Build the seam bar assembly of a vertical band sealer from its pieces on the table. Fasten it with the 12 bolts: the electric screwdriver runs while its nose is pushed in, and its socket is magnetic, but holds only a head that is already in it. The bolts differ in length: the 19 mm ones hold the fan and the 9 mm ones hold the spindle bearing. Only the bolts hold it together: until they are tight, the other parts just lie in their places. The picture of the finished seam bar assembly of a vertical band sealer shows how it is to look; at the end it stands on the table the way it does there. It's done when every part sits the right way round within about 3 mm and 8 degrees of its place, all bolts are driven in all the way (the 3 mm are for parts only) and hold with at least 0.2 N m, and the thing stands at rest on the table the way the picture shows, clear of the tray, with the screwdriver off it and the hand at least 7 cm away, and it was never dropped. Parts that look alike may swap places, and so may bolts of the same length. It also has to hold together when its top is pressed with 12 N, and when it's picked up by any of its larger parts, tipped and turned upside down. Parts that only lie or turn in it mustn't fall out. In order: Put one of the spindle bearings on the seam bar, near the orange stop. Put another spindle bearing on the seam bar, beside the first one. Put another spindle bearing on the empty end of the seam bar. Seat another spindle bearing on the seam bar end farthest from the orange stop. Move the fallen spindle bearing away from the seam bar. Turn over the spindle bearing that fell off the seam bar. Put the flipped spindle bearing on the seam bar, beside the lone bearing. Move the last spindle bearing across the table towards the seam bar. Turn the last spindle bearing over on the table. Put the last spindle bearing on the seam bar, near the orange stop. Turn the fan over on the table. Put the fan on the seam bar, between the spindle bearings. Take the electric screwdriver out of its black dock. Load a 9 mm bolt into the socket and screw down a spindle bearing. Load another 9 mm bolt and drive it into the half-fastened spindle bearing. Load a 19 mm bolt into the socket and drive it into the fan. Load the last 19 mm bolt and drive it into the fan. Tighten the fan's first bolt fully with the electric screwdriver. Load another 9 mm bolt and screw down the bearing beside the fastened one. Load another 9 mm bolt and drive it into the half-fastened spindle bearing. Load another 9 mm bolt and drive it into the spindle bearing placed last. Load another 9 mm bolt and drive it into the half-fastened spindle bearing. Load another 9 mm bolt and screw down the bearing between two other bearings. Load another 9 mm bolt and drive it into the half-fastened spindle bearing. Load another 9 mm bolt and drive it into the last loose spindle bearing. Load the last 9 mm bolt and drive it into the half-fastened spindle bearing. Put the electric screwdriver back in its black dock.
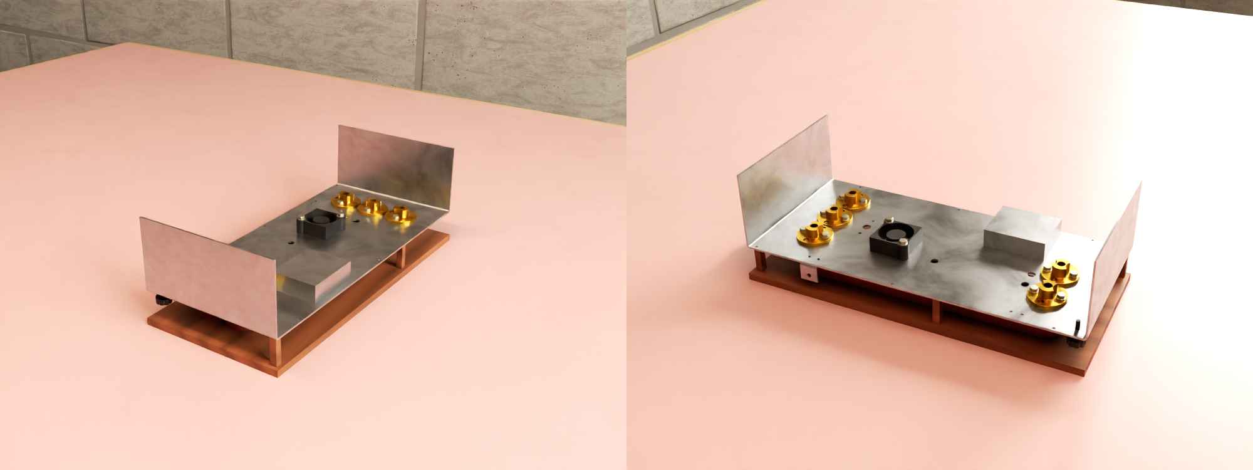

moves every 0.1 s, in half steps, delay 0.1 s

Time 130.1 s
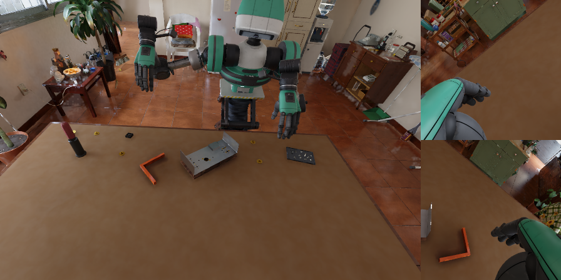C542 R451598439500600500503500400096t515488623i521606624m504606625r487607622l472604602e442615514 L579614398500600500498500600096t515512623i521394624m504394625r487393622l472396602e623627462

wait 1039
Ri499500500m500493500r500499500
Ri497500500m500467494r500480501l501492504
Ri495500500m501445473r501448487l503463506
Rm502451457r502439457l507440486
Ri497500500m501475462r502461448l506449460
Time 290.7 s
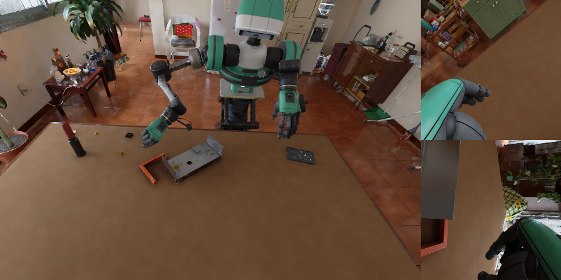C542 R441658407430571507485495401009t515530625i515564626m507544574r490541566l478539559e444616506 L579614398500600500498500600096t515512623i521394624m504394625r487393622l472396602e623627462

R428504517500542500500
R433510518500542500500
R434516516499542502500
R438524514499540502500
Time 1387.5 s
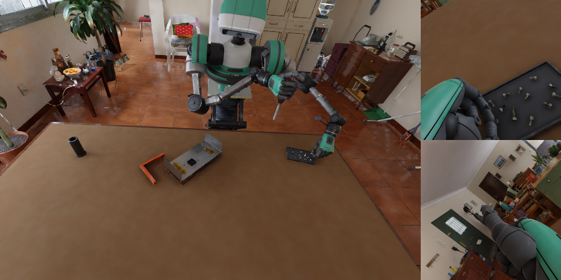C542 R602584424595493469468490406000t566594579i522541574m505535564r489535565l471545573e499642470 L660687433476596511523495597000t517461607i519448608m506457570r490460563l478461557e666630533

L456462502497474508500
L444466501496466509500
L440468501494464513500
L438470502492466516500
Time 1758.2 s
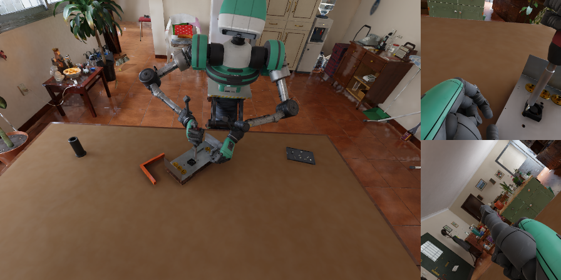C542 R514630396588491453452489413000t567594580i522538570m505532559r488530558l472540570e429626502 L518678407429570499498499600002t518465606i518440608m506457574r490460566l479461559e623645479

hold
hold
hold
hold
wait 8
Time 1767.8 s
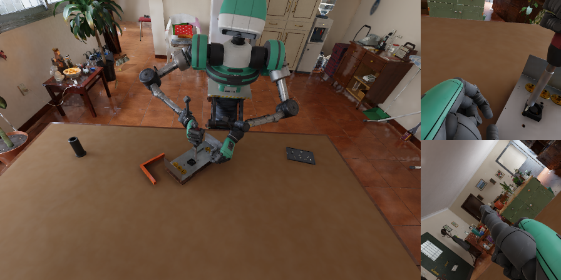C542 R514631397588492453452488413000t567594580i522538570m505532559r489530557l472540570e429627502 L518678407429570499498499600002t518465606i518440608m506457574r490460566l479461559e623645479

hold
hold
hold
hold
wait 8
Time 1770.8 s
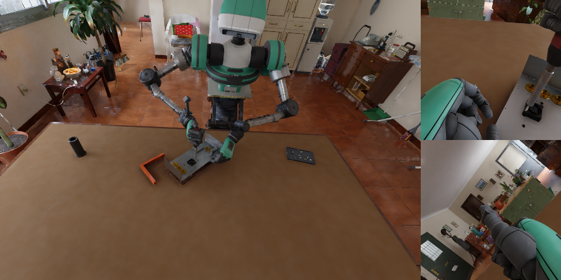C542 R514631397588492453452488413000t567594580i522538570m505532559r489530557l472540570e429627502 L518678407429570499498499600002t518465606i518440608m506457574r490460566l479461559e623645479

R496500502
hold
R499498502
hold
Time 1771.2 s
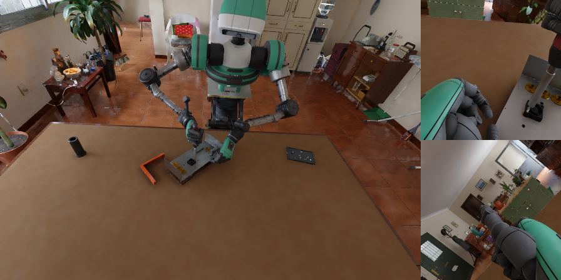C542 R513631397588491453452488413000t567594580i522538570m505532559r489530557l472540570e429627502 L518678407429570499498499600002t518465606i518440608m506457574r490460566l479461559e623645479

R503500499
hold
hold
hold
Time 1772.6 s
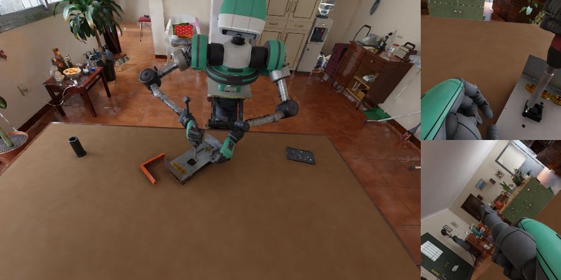C542 R514632397588491453452489413000t567594580i522538570m505532559r489530557l472540570e429627502 L518678407429570499498499600002t518465606i518440608m506457574r490460566l479461559e623645479

R499508497
R500506500
R502504501
R502504501
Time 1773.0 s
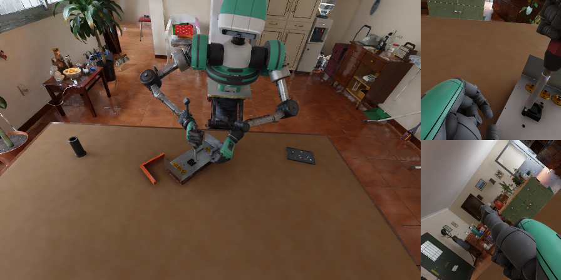C542 R514633396588491453452489413000t567594580i522538570m505532559r489530557l472540570e430628502 L518678407429570499498499600002t518465606i518440608m506457574r490460566l479461559e623645479

hold
R500502500
hold
hold
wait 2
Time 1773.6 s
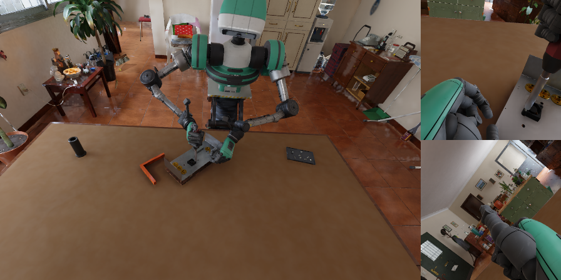C542 R514634396588492453452488413000t567594580i522538570m505532559r489530557l472540570e430628502 L518678407429570499498499600002t518465606i518440608m506457574r490460566l479461559e623645479

hold
hold
hold
hold
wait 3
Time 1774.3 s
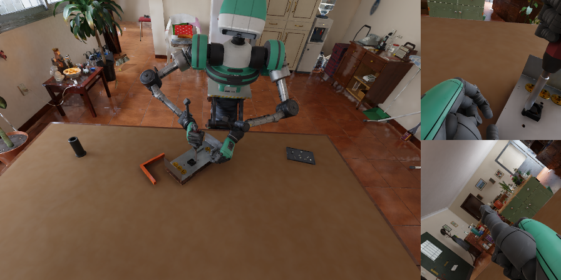C542 R514634396588492453452488413000t567594580i522538570m505532559r489530557l472540570e430628502 L518678407429570499498499600002t518465606i518440608m506457574r490460566l479461559e623645479

hold
hold
hold
hold
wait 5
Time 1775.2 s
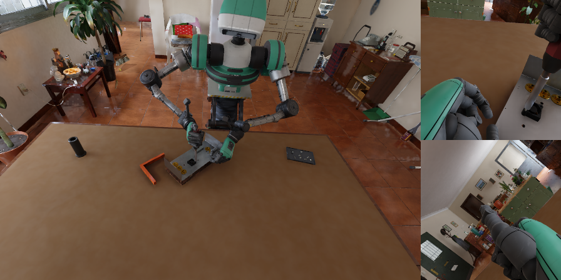C542 R514634396588492453452488413000t567594580i522538570m505532559r489530557l472540570e430628502 L518678407429570499498499600002t518465606i518440608m506457574r490460566l479461559e623645479

hold
hold
hold
hold
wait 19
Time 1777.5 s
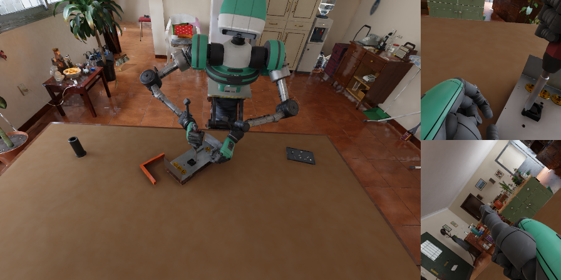C542 R514634396588492453452488413000t567594580i522538570m505532559r489530557l472540570e430628502 L518678407429570499498499600002t518465606i518440608m506457574r490460566l479461559e623645479

hold
hold
hold
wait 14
R503502499
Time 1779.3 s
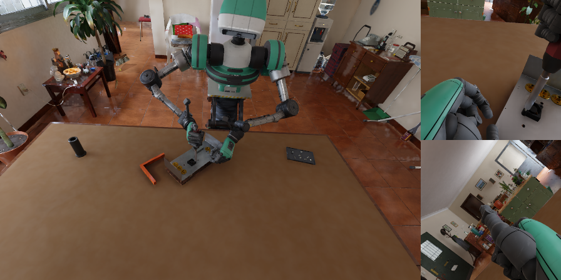C542 R514634396588492453452488413000t567594580i522538570m505532559r489530557l472540570e430628502 L518678407429570499498499600002t518465606i518440608m506457574r490460566l479461559e623645479

R503504499
R503508499
R503510499i500500496
R503510499
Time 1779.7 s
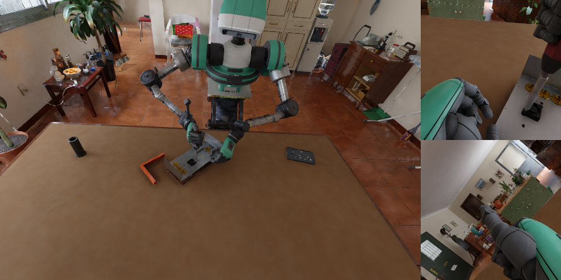C542 R514634396588492453452488413000t567594580i522538570m505532559r489530557l472540570e430629502 L518678408429570499498499600002t518465606i518440608m506457574r490460566l479461559e623645479

R503510499
hold
hold
hold
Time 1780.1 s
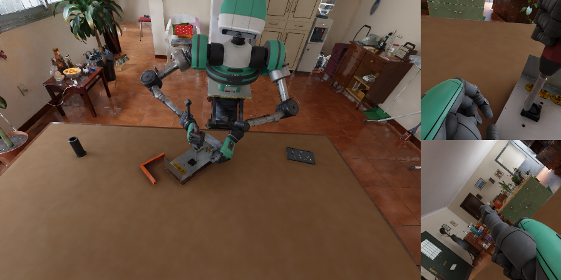C542 R515635396588493453452488413000t567594580i522538570m505532559r489530557l472539570e431629502 L518678408429570499498499600002t518465606i518440608m506457574r490460566l479461559e623645479

hold
hold
hold
hold
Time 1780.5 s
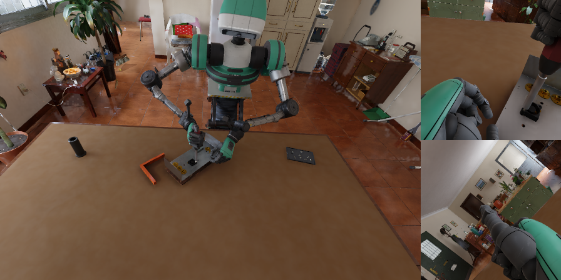C542 R515635396588492453452488413000t567594580i522538570m505532559r489530557l472539570e431629502 L518678408429570499498499600002t518465606i518440608m506457574r490460566l479461559e623645479

hold
hold
hold
hold
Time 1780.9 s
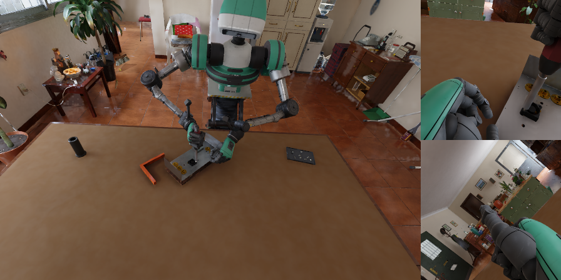C542 R515635396588492453452488413000t567594580i522538570m505532559r489530557l472539570e431629502 L518678408429570499498499600002t518465606i518440608m506457574r490460566l479461559e623645479

hold
hold
hold
hold
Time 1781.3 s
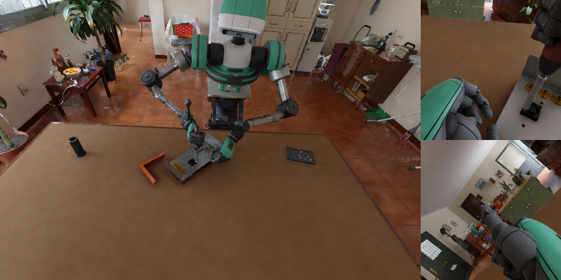C542 R515635396588492453452488413000t567594580i522538570m505532559r489530557l472539570e431629502 L518678408429570499498499600002t518465606i518440608m506457574r490460566l479461559e623645479

hold
hold
hold
hold
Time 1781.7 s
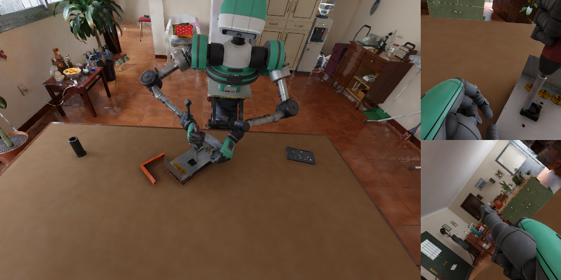C542 R515635396588492453452488413000t567594580i522538570m505532559r489530557l472539570e431629502 L518678408429570499498499600002t518465606i518440608m506457574r490460566l479461559e623645479

hold
hold
hold
hold
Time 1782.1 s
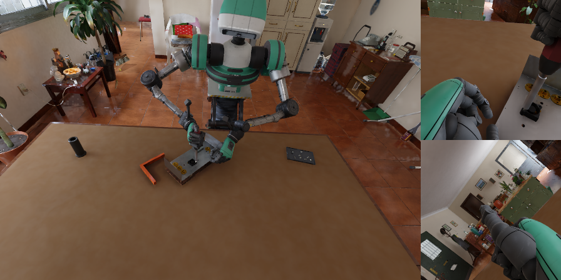C542 R515635396588492453452488413000t567594580i522538570m505532559r489530557l472540570e431629502 L518678408429570499498499600002t518465606i518440608m506457574r490460566l479461559e623645479

hold
Rl500500497
hold
hold
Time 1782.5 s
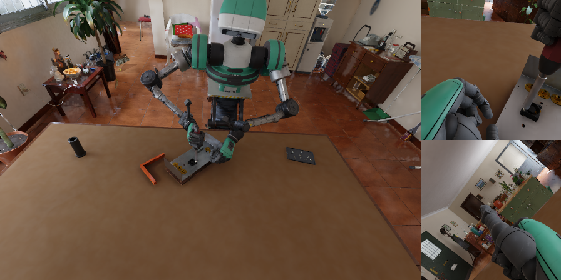C542 R515635396588492453452488413000t567594580i522538570m505532559r489530557l472539570e431629502 L518678408429570499498499600002t518465606i518440608m506457574r490460566l479461559e623645479

hold
hold
hold
hold
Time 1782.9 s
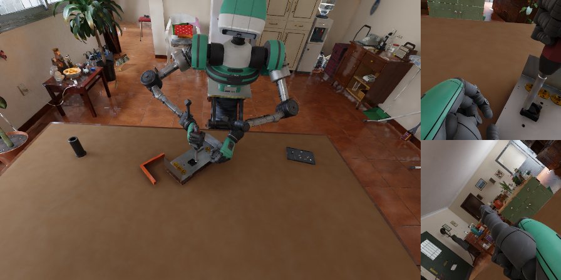C542 R515635396588492453452488413000t567594580i522538570m505532559r489530557l472539570e431629502 L518678408429570499498499600002t518465606i518440608m506457574r490460566l479461559e623645479

hold
hold
hold
hold
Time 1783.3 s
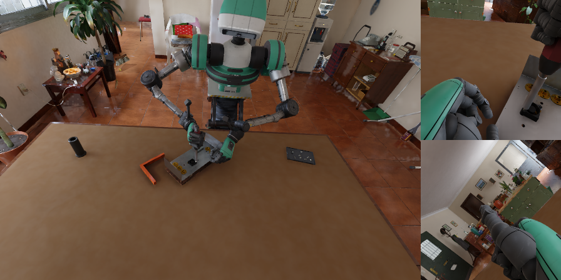C542 R515635396588492453452488413000t567594580i522538570m505532559r489530557l472539570e431629502 L518678408429570499498499600002t518465606i518440608m506457574r490460566l479461559e623645479

hold
hold
hold
hold
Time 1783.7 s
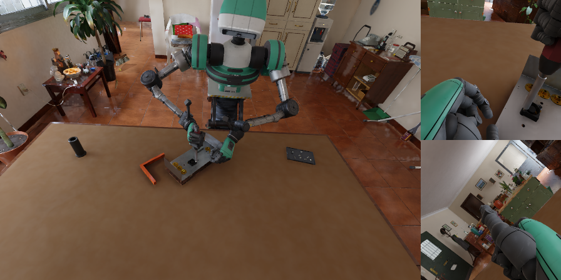C542 R515635396588492453452488413000t567594580i522538570m505532559r489530557l472539570e431629502 L518678408429570499498499600002t518465606i518440608m506457574r490460566l479461559e623645479

hold
hold
hold
hold
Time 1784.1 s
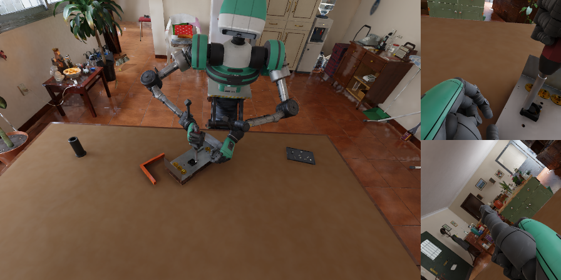C542 R515635396588492453452488413000t567594580i522538570m505532559r489530557l472539570e431629502 L518678408429570499498499600002t518465606i518440608m506457574r490460566l479461559e623645479

hold
hold
hold
hold
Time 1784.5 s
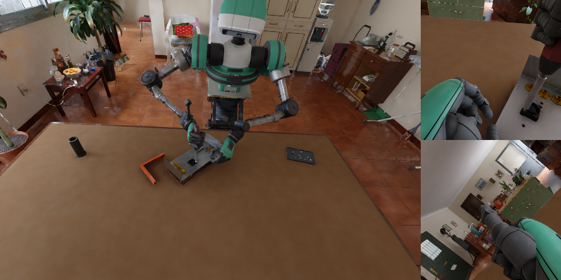C542 R515635396588492453452488413000t567594580i522538570m505532559r489530557l472539570e431629502 L518678408429570499498499600002t518465606i518440608m506457574r490460566l479461559e623645479

hold
hold
hold
hold
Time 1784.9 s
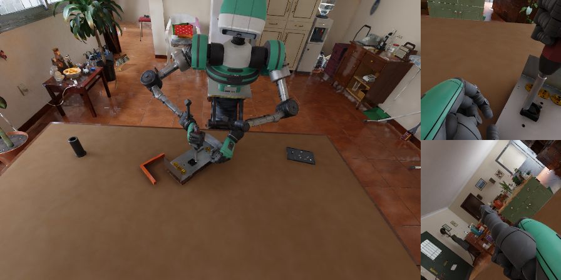C542 R515635396588492453452488413000t567594580i522538570m505532559r489530557l472539570e431629502 L518678408429570499498499600002t518465606i518440608m506457574r490460566l479461559e623645479

hold
hold
hold
hold
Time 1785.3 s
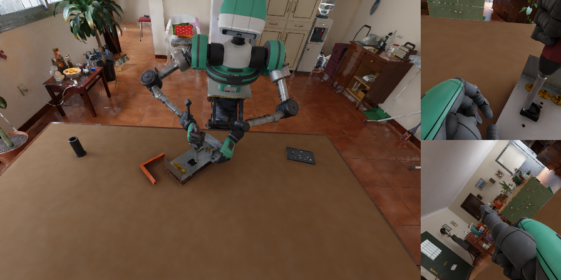C542 R515635396588492453452488413000t567594580i522538570m505532559r489530557l472539570e431629502 L518678408429570499498499600002t518465606i518440608m506457574r490460566l479461559e623645479

hold
hold
hold
hold
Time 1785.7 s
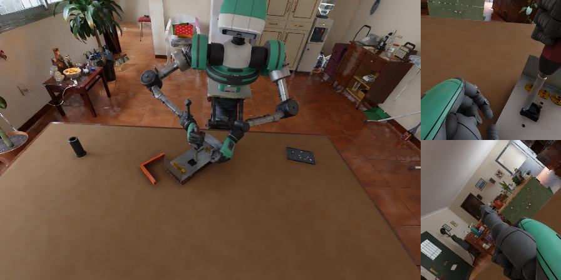C542 R515635396588492453452488413000t567594580i522538570m505532559r489530557l472539570e431629502 L518678408429570499498499600002t518465606i518440608m506457574r490460566l479461559e623645479

hold
hold
hold
hold
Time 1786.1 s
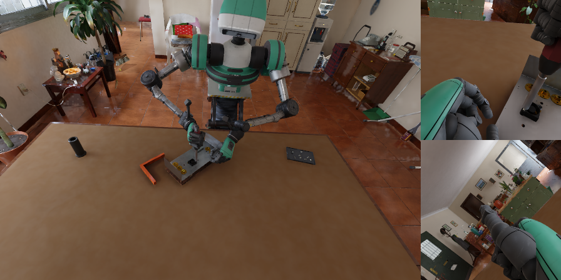C542 R515635396588492453452488413000t567594580i522538570m505532559r489530557l472539570e431629502 L518678408429570499498499600002t518465606i518440608m506457574r490460566l479461559e623645479

hold
hold
hold
hold
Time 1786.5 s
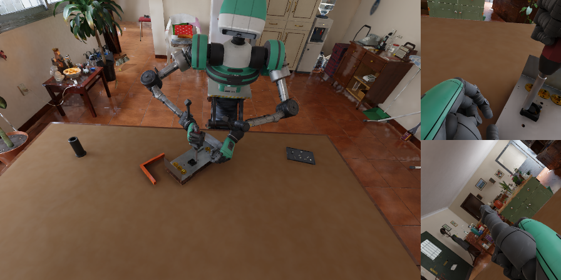C542 R515635396588492453452488413000t567594580i522538570m505532559r489530557l472539570e431629502 L518678408429570499498499600002t518465606i518440608m506457574r490460566l479461559e623645479

hold
hold
hold
hold
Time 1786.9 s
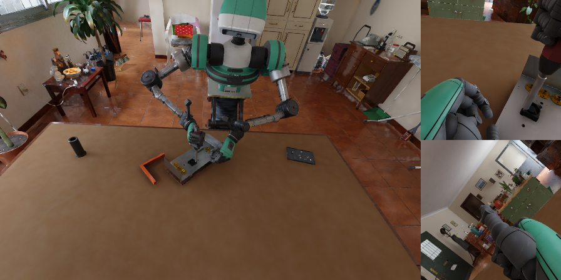C542 R515635396588492453452488413000t567594580i522538570m505532559r489530557l472539570e431629502 L518678408429570499498499600002t518465606i518440608m506457574r490460566l479461559e623645479

hold
hold
hold
hold
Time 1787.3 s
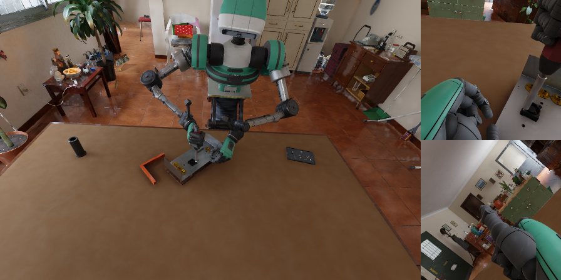C542 R515635396588492453452488413000t567594580i522538570m505532559r489530557l472539570e431629502 L518678408429570499498499600002t518465606i518440608m506457574r490460566l479461559e623645479

hold
R497508501
hold
R496508502
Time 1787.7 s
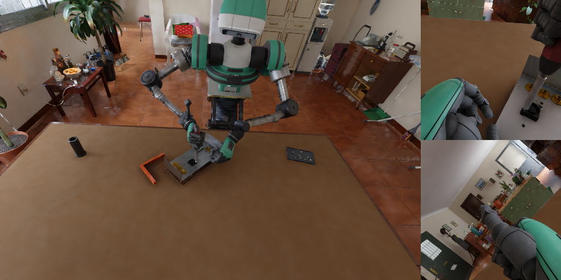C542 R515635396588492453452488413000t567594580i522538570m505532559r489530557l472539570e431629502 L518678408429570499498499600002t518465606i518440608m506457574r490460566l479461559e623645479

hold
hold
hold
hold
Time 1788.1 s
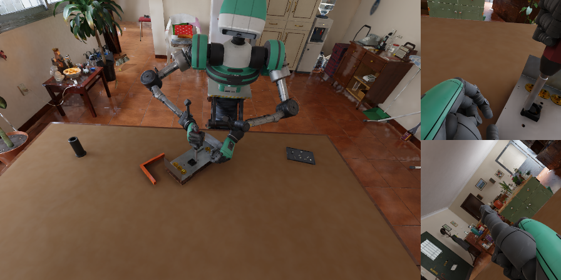C542 R514635396588492453452488413000t567594580i522538570m505532559r489530557l472539570e431629502 L518678408429570499498499600002t518465606i518440608m506457574r490460566l479461559e623645479

R497508501
hold
hold
hold
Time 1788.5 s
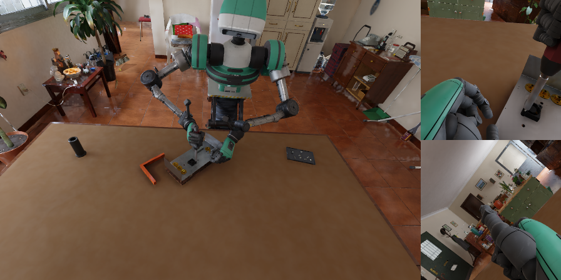C542 R514635396588492453452488413000t567594580i522538570m505532559r489530557l472539570e431629502 L518678408429570499498499600002t518465606i518440608m506457574r490460566l479461559e623645479

hold
hold
hold
hold
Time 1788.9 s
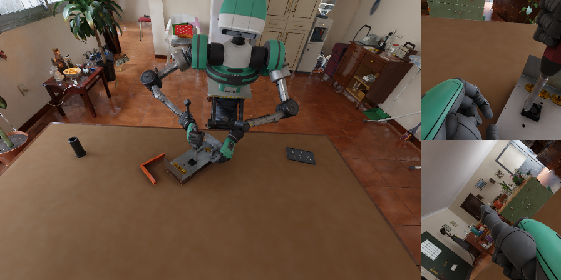C542 R514635396588492453452488413000t567594580i522538570m505532559r489530557l472539570e430629502 L518678408429570499498499600002t518465606i518440608m506457574r490460566l479461559e623645479

hold
hold
hold
hold
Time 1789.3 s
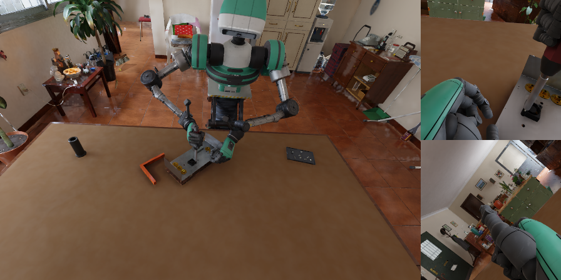C542 R514635396588492453452488413000t567594580i522538570m505532559r489530557l472539570e430629502 L518678408429570499498499600002t518465606i518440608m506457574r490460566l479461559e623645479

hold
hold
hold
hold
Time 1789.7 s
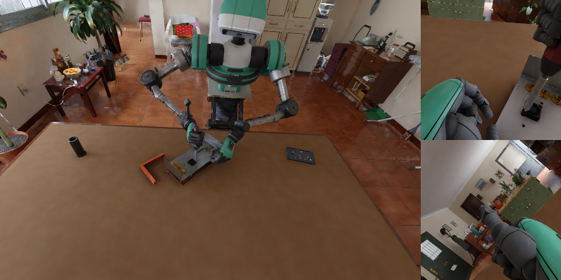C542 R514635396588492453452488413000t567594580i522538570m505532559r489530557l472539570e430629502 L518678408429570499498499600002t518465606i518440608m506457574r490460566l479461559e623645479

hold
hold
hold
hold
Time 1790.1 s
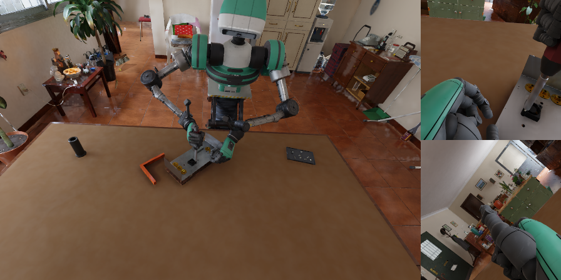C542 R514635396588492453452488413000t567594580i522538570m505532559r489530557l472539570e430629502 L518678408429570499498499600002t518465606i518440608m506457574r490460566l479461559e623645479

hold
hold
hold
hold
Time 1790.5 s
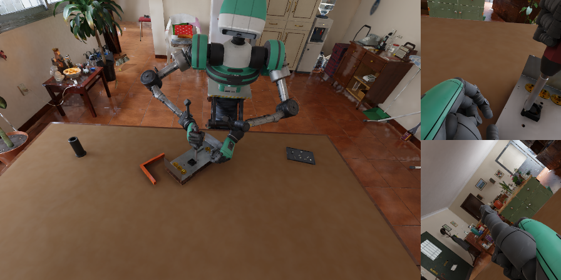C542 R514635396588492453452488413000t567594580i522538570m505532559r489530557l472539570e430629502 L518678408429570499498499600002t518465606i518440608m506457574r490460566l479461559e623645479

hold
hold
hold
hold
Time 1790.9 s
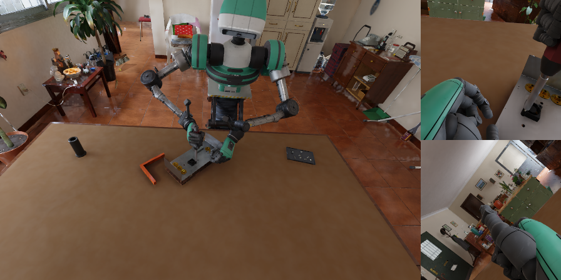C542 R514635396588492453452488413000t567594580i522538570m505532559r489530557l472539570e430629502 L518678408429570499498499600002t518465606i518440608m506457574r490460566l479461559e623645479

hold
hold
hold
hold
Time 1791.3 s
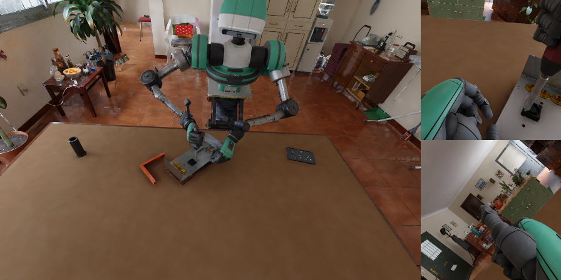C542 R514635396588492453452488413000t567594580i522538570m505532559r489530557l472539570e430629502 L518678408429570499498499600002t518465606i518440608m506457574r490460566l479461559e623645479

hold
hold
hold
hold
